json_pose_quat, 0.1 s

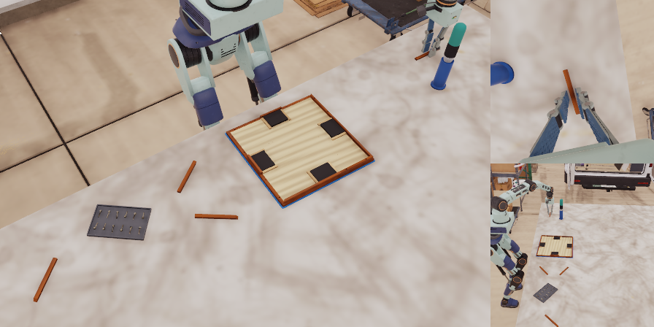R 413 560 23, 0 0 -100, -100 3 0, 19. Base. Camera 1209 -714 1099, -53 34 -78, 56 83 -1
{"arm": {"position": [0.413, 0.560, 0.023], "rotation": [0.002, 0.695, -0.719, 0.001], "gripper": 0.019}, "base": [0.000, 0.000, 0.000]}

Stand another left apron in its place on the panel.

{"arm": {"position": [0.413, 0.560, 0.021], "rotation": [0.001, 0.695, -0.719, 0.001]}}
